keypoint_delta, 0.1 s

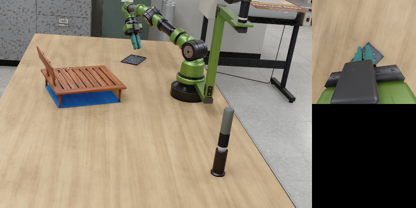R -38 656 2240, 31 82 -48, -84 0 -54, 12. Camera 748, 4 40 92, 100 -10 0

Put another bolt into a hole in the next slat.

R506511510499498495498498496
